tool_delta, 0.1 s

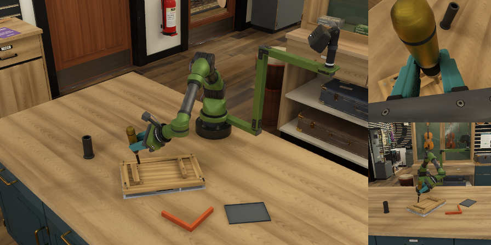R -177 863 1343, -76 53 38, 20 -36 91, 31. Camera 1051, 0 50 87, 100 0 0

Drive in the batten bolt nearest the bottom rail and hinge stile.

R500517500507499509469
